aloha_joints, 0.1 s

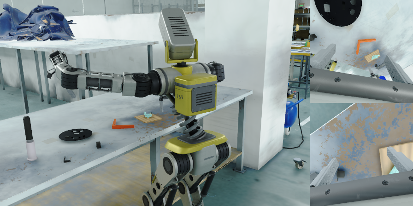R joints 80 47 -90 102 -99 84 -125, 442 -202 67, 0 0 -100, 0 100 0, 110. L joints 110 67 -98 75 -60 89 62, 488 377 272, 15 -44 -88, 76 -53 39, 110. Torso joints 356. Base. Camera -1147 878 649, 82 -50 -27, -53 -85 -3
[1.925, 1.170, -1.713, 1.309, -1.050, 1.561, 1.086, 1.00, 1.392, 0.820, -1.580, 1.781, -1.720, 1.460, -2.177, 1.00, 0.356, 0.000, 0.000, 0.000]

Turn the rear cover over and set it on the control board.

[2.041, 1.121, -1.828, 1.276, -1.172, 1.662, 1.107, 1.00, 1.399, 0.822, -1.576, 1.784, -1.713, 1.468, -2.177, 1.00, 0.352, 0.000, 0.000, 0.000]
